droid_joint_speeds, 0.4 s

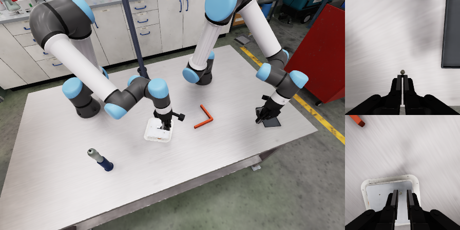R joints 36 18 107 129 88 -19, 443 28 115, 6 7 -100, 82 -58 1, 14. L joints -35 14 117 124 75 -59, 560 531 74, 6 -29 -96, 40 88 -24, 2. Camera 871 -69 829, -56 16 -81, 33 94 -4

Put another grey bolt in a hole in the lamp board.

[0.05, 0.23, -0.39, -0.16, 0.00, 0.05, 0.84, 0.20, 0.05, -0.10, -0.37, -0.08, 0.66, 0.99]
